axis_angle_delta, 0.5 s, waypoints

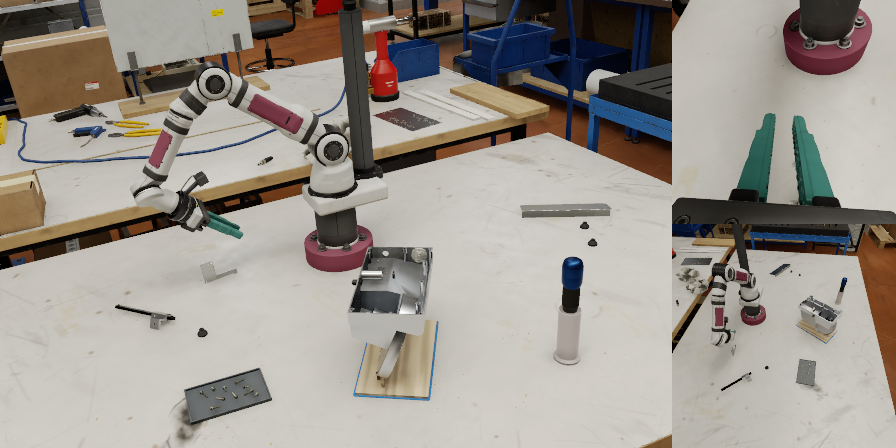R -59 -235 109, -13 74 -66, 98 1 -19, 18. Camera 1382 -471 818, -85 29 -45, 37 92 -10

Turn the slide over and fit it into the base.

position: 0.6 -0.7 -0.3; rotation: -0.08 -0.08 -0.99 25.3
